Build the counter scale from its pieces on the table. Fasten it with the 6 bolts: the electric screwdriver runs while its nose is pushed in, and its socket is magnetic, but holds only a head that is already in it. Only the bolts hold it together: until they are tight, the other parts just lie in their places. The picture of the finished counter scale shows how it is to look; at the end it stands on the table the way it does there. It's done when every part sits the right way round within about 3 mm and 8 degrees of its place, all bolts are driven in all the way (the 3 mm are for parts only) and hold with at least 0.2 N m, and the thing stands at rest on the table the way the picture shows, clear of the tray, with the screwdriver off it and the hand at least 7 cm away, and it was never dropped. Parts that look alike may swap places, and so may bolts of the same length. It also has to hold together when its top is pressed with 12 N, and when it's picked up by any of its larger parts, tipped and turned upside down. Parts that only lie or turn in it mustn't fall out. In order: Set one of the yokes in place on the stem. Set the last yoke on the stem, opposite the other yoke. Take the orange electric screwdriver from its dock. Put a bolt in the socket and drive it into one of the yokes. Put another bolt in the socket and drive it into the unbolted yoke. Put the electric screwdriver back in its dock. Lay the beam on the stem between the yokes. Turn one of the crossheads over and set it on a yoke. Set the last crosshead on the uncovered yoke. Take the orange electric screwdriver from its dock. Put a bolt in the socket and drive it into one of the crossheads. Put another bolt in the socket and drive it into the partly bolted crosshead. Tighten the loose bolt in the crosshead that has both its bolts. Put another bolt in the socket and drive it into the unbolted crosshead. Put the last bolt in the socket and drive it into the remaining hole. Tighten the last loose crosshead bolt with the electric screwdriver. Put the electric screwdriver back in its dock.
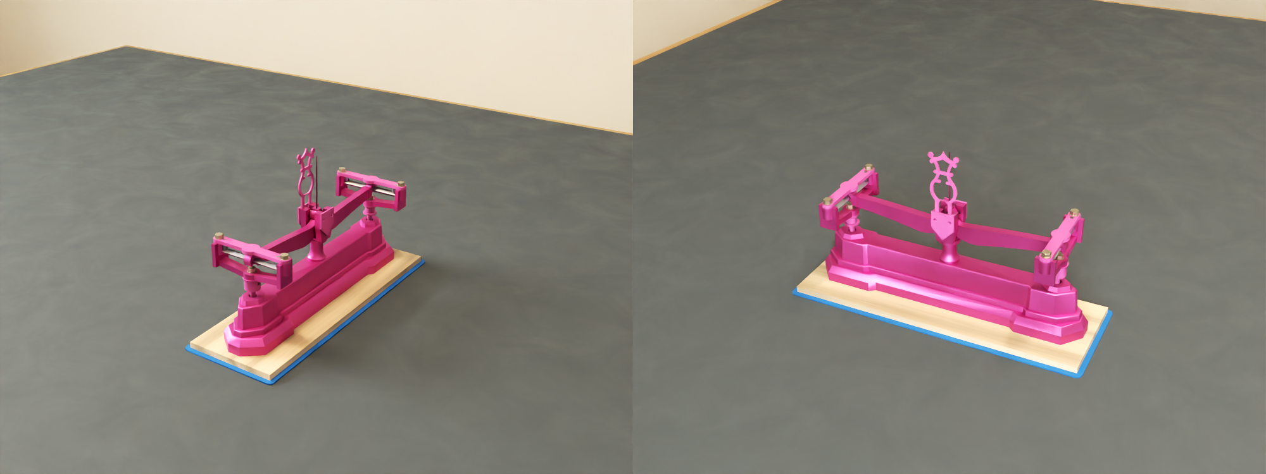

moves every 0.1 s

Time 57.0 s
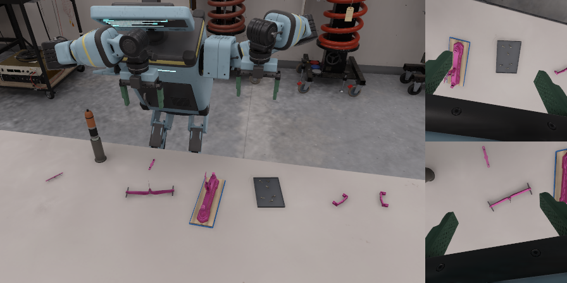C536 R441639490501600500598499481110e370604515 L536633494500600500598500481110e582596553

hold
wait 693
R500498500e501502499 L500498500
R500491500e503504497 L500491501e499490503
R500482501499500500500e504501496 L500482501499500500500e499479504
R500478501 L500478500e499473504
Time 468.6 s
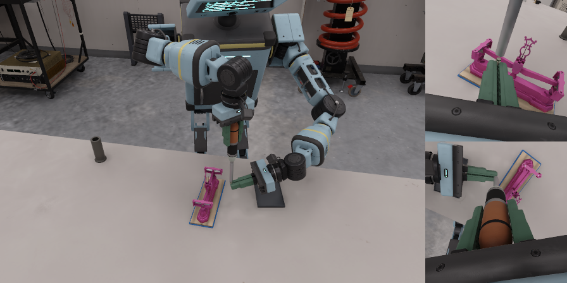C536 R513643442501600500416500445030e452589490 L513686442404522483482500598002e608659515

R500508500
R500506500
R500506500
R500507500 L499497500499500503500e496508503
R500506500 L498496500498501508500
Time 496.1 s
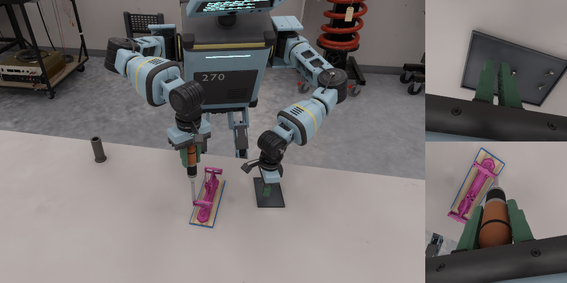C536 R483655434501600499416500445030e430595490 L545708454500600500492500600007e601627501

hold
hold
hold
hold
hold
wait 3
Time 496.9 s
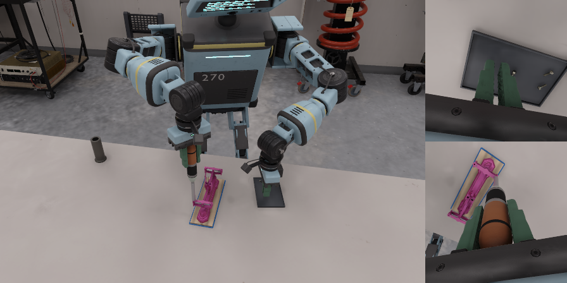C536 R483655434501600499416500445030e430595490 L545708454500600500492500600007e601627501

hold
hold
hold
hold
hold
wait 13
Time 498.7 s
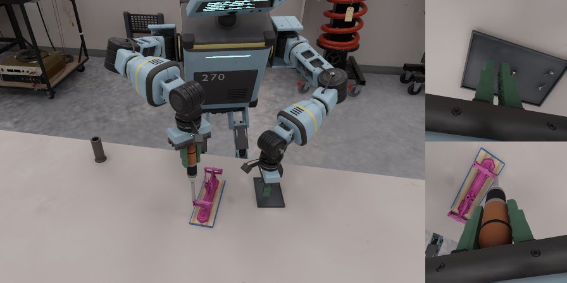C536 R483655434501600499416500445030e430595490 L545708454500600500492500600007e601627501

hold
hold
hold
hold
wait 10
R499502500 L502498503500503500500
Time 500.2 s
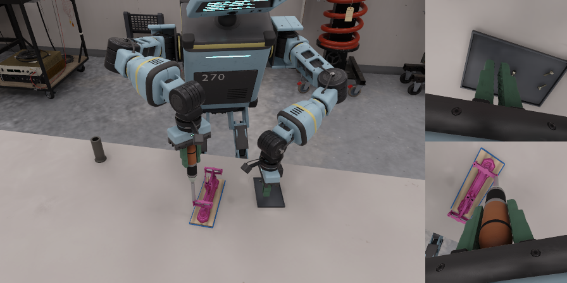C536 R483655434501600499416500445030e430595490 L545708454500600500492500600007e601627501

R499500500 L505496507500506500500
R500496500 L508495511500508500500e512491504
R500493500 L510496514500510500500
R500487500 L509498513500510500500
R500485500 L508502512501508500500
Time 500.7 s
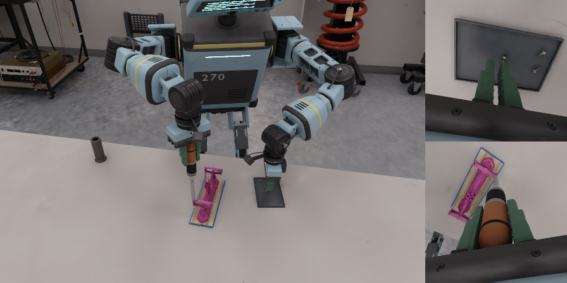C536 R483652434501600500416500445030e430594490 L549706460500600499507501600007e607624503

R500488500 L505505507501505500500
R500491500 L502506503
R500494500 L500504501
L500502500
hold
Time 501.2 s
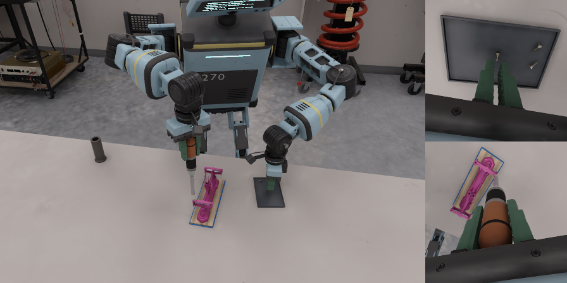C536 R483648434501600500416500445030e430592491 L551708461500600500512500599007e609625504

hold
hold
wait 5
L500502500500497500500
L500504501500495500500
L500507501500494500500
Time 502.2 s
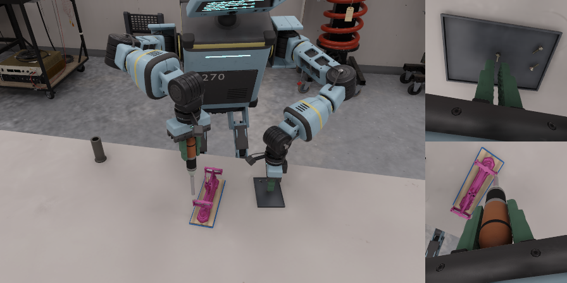C536 R483648434501600500416500445030e430592491 L551709462500600500508500600007e609625504

L500509501500494500500
L500509500500495500500
L500508500
L500505500
L500503501
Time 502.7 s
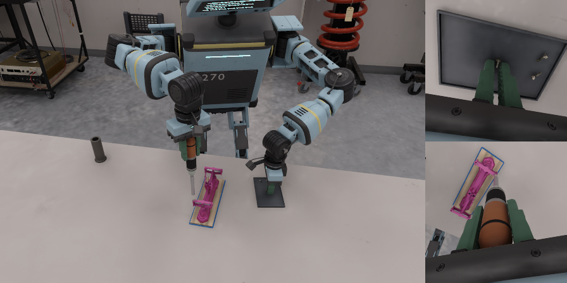C536 R483648434501600500416500445030e430592491 L551713462500600500501500600007e608628504

hold
hold
L500500500500500500493
hold
hold
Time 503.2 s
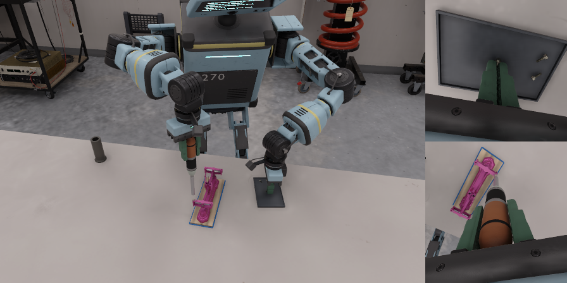C536 R483648434501600500416500445030e430592491 L551713462500600500501500600002e608628504

hold
hold
hold
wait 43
R502498501 L500499500
R505494503 L500496500
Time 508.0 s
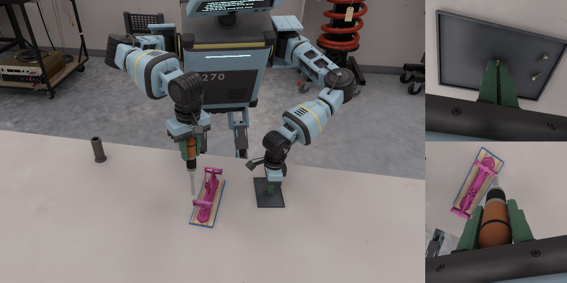C536 R483648434501600500416500445030e431592491 L551713462500600500501500600002e608628504

R510489507 L500491500499500501500
R515483511 L498487500499500503500
R521479515e510485504 L495484500499499507500e510492503
R527476519 L490483499498498513500
R531479522 L484483498497497519500
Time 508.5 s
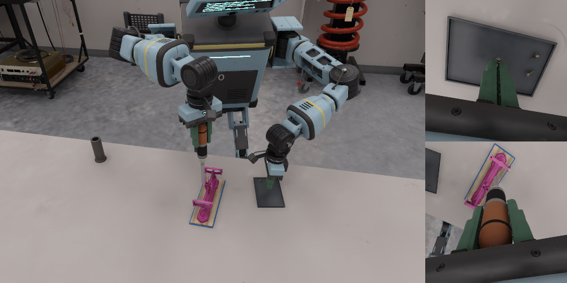C536 R492640440501600500416500445030e435586492 L548706461490599498500502600002e613625505

R535483524 L479484498496497526500
R536491525 L476486498496496531500
R537497526 L475486498496496533500
R536503525 L474484498496496533500e519527521
R532508522500501499500 L475483498497497534500
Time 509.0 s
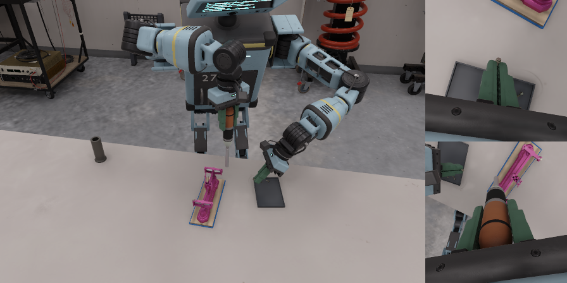C536 R512636454501600500416500445030e445582493 L535698460440579490490506599002e625636515

R526510518 L475482498497497534500
R518511513 L476483498497497534500
R511510508 L479483498497497532500
R504508503 L482486499498498528500
R501504500 L486488499499499522500
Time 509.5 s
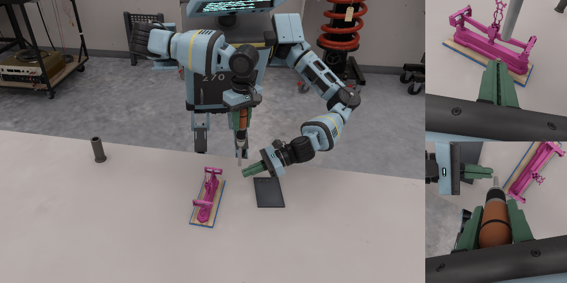C536 R521641460501600500416501446030e450584492 L524688460407532483483502599002e625659527

R500501500e502498501 L490492499499500516500
L494495500499500510500
hold
hold
L500500500
L500500500
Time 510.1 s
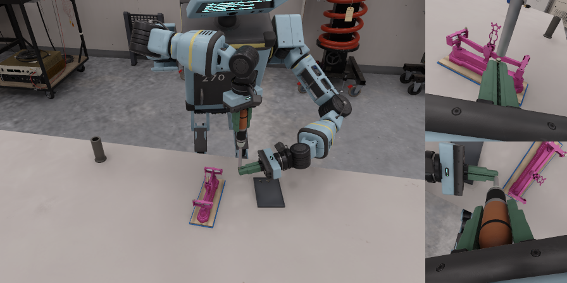C536 R521642460502600500416501446030e450583492 L521686459403517483483500599002e621667530

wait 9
R500500500
R499501500
R499503500
R499505500
R499507500
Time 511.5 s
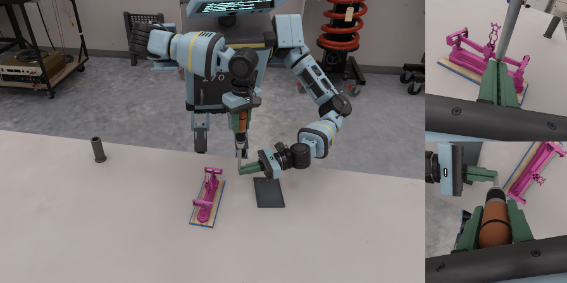C536 R521643460501600500416501446030e450584492 L521686459403517483483500599002e621667530

R500507500
R500507500 L500499500500500501500
R500506500 L499497500499500506500
R500506500 L499496500498500510500
L498496500498500512500
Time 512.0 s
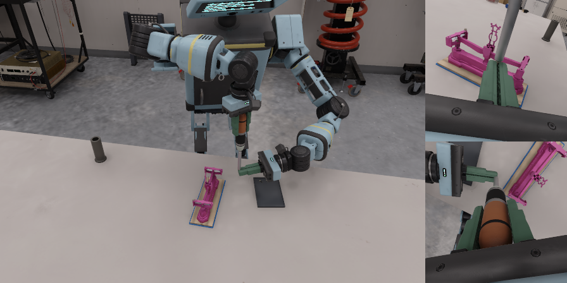C536 R521646459502600500416501446030e450585492 L521687459402511483483500599002e619671531

L499496500498499511500
L499497500498499507500
L499498500499500503500
hold
hold
